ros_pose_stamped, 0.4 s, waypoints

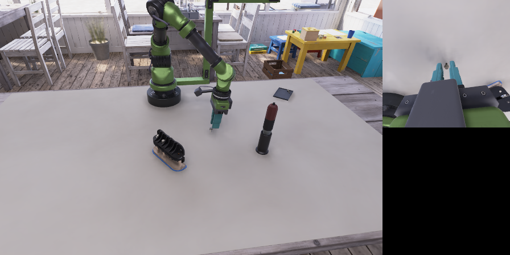R 303 196 44, 0 -10 -99, 100 0 0, 19. Camera 1067 -12 604, -80 11 -60, 13 99 1
pose: {position: {x: 0.3027, y: 0.1957, z: 0.0444}, orientation: {x: 0.707, y: 0.705, z: -0.037, w: 0.037}}
gripper: {position: 0.0191}

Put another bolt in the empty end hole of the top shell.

pose: {position: {x: 0.3015, y: 0.1955, z: 0.0308}, orientation: {x: 0.710, y: 0.702, z: -0.037, w: 0.037}}
